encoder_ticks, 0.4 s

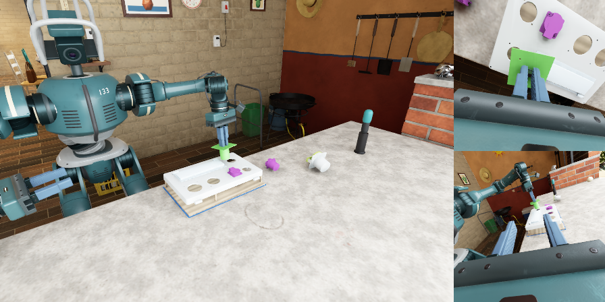R joints 60 51 -60 83 -15 70 -84, 490 -134 199, -11 99 8, 99 12 -8, 48. L joints 105 75 -94 107 -87 93 -135, 435 379 140, 13 1 -99, 20 -98 2, 8. Torso joints 256. Base. Camera 1171 -115 530, -74 51 -43, 57 82 -1
2727,2623,1365,2987,1876,2844,1089,48,3244,2896,981,3269,1053,3104,508,8,256,0,0,2048

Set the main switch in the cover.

2726,2623,1365,2986,1877,2844,1087,48,3225,2945,982,3249,1040,3085,304,0,256,0,0,2048
